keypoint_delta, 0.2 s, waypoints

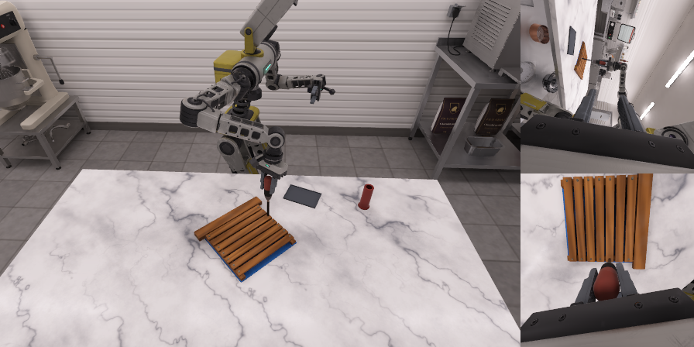R 17 801 846, -13 98 -16, -78 0 62, 32. L 259 749 1458, -32 -1 -95, 0 -100 1, 40. Base. Camera 987, -1 65 76, 100 1 0

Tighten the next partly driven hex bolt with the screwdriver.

R499501501475501519526501478 L499500500501505501501496501 B500500500
